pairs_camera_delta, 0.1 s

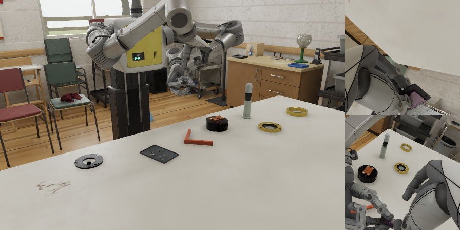R 74 -161 1014, -12 84 52, 82 -21 52, 22, tips 15 24 122, 17 77 124, 7 47 80, -11 43 71. L 69 -98 1053, 56 29 -78, 64 -75 17, 0, tips 17 -41 134, 27 -57 136, 8 -58 135, -11 -46 60. Base. Camera 583, -2 -94 -35

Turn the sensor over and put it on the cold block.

R: position x=+0 y=+0 z=+0 grip=+1 thumb thumb_x=+0 thumb_y=+0 thumb_z=+0 index index_x=+0 index_y=+0 index_z=+0 middle middle_x=+0 middle_y=+0 middle_z=+0 ring ring_x=+0 ring_y=+0 ring_z=+0 | L: position x=-1 y=-1 z=-1 rotation rx=+9.8 ry=+4.3 rz=-13.6 grip=-1 thumb thumb_x=+2 thumb_y=-27 thumb_z=-12 index index_x=-4 index_y=+12 index_z=-5 middle middle_x=-2 middle_y=+14 middle_z=-7 ring ring_x=+0 ring_y=+0 ring_z=+0 | base forward=+0 left=+0 turn_left=+0.0
